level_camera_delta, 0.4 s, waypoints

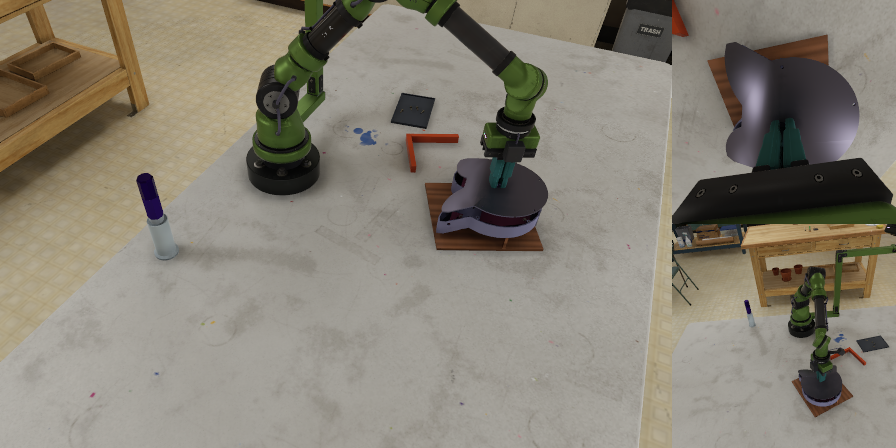R 339 700 842, 0 100 0, 100 0 0, 7. Camera 811, 1 70 71, 100 -1 0

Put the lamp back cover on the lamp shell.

R500514500500500500497
